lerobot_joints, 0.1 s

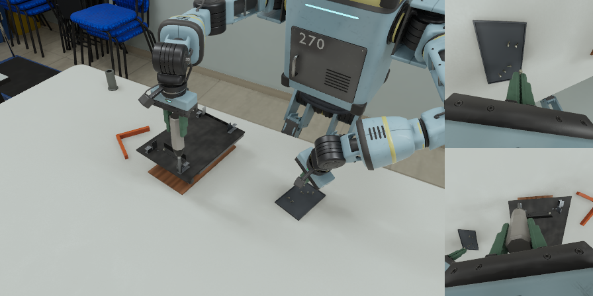R joints 103 9 -86 39 -94 92 19, 642 -151 270, 0 0 -100, 19 -98 0, 33. L joints 96 38 -113 95 -75 57 29, 404 149 82, -25 -30 -92, -28 -89 36, 2. Torso joints 491. Base. Camera 1107 371 826, -59 -46 -67, -63 77 3
{"right_j1.pos": 102.9, "right_j2.pos": 9.2, "right_j3.pos": -85.9, "right_j4.pos": 38.7, "right_j5.pos": -93.8, "right_j6.pos": 91.7, "right_j7.pos": 18.7, "right_grip.pos": 30, "left_j1.pos": 95.5, "left_j2.pos": 37.8, "left_j3.pos": -113.5, "left_j4.pos": 95.3, "left_j5.pos": -74.5, "left_j6.pos": 56.5, "left_j7.pos": 29.3, "left_grip.pos": 1, "t1.pos": 491.3, "forward.pos": 0.0, "left.pos": 0.0, "turn_left.pos": 0.0}

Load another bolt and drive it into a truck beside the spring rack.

{"right_j1.pos": 102.5, "right_j2.pos": 8.9, "right_j3.pos": -86.0, "right_j4.pos": 38.0, "right_j5.pos": -93.9, "right_j6.pos": 91.3, "right_j7.pos": 18.3, "right_grip.pos": 1, "left_j1.pos": 90.8, "left_j2.pos": 39.0, "left_j3.pos": -106.1, "left_j4.pos": 92.3, "left_j5.pos": -68.8, "left_j6.pos": 55.8, "left_j7.pos": 4.4, "left_grip.pos": 0, "t1.pos": 491.0, "forward.pos": 0.0, "left.pos": -0.1, "turn_left.pos": 0.0}
